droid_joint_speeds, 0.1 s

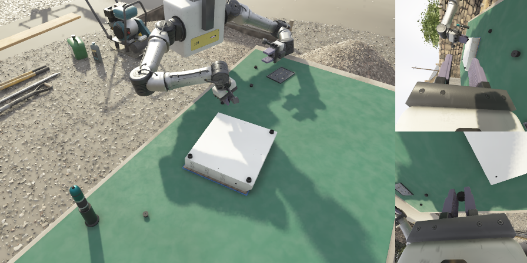R joints 78 53 -71 105 97 -85 56, 516 -233 112, 2 34 -94, -8 -94 -34, 17. L joints 43 57 -49 121 146 -39 18, 427 127 160, 1 -100 0, 0 0 -100, 36. Torso joints 159. Base. Camera 1185 -961 878, -55 45 -70, 64 77 -1

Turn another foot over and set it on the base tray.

[0.16, -0.07, -0.21, -0.20, -0.36, -0.46, -0.07, 1.00, 0.00, 0.00, 0.00, -0.01, 0.00, 0.00, 0.00, 0.61, 0.000, 0.000, 0.000, 0.00]
